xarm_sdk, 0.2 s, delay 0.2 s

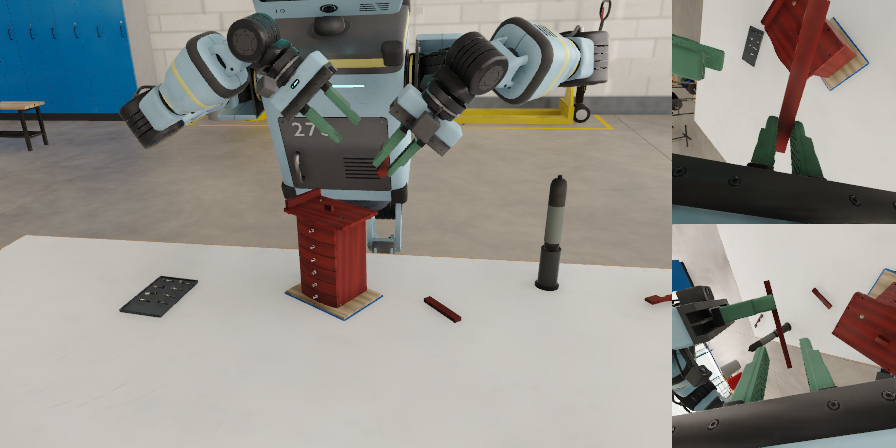R 469 97 369, 0 70 -71, 0 -71 -70, 36. L 511 173 316, 0 -65 -76, -9 76 -65, 16. Base. Camera 1378 272 575, -90 -19 -38, -20 98 -4
right.set_servo_cartesian([469.3, 97.5, 368.8, -135.3, 0.3, 0.0])
right.set_gripper_position(275)
left.set_servo_cartesian([511.4, 173.0, 316.5, -139.4, -3.1, -176.2])
left.set_gripper_position(121)
base.move(0.0, 0.0, 0.0)

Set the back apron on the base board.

right.set_servo_cartesian([469.7, 106.8, 358.7, -135.1, 0.1, -0.1])
left.set_servo_cartesian([511.4, 133.7, 344.9, -135.3, -0.2, -179.5])
left.set_gripper_position(2)
base.move(-0.1, 0.0, 0.0)
